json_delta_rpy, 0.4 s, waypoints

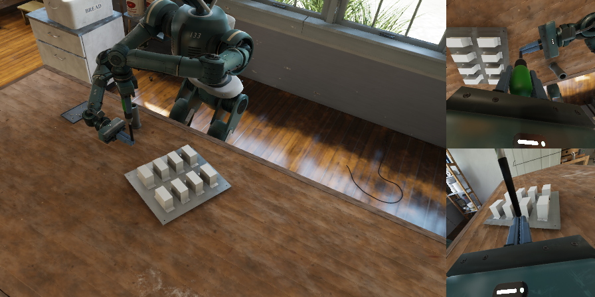R 513 79 89, -17 97 -15, 99 17 0, 2. L 511 89 268, 0 0 -100, -42 -91 0, 35. Base. Camera 1138 1023 1091, -58 -44 -68, -65 76 5

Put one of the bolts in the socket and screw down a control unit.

{"right": {"position": {"x": -0.2, "y": 0.3, "z": 1.5}, "rotation": {"roll": 0.2, "pitch": 0.0, "yaw": 0.0}, "grip": 0.00}, "left": {"position": {"x": -0.1, "y": -0.2, "z": -8.8}, "rotation": {"roll": -0.1, "pitch": -0.1, "yaw": 0.0}, "grip": 0.00}, "base": {"forward": 0.0, "left": 0.1, "turn_left": 0.0}}
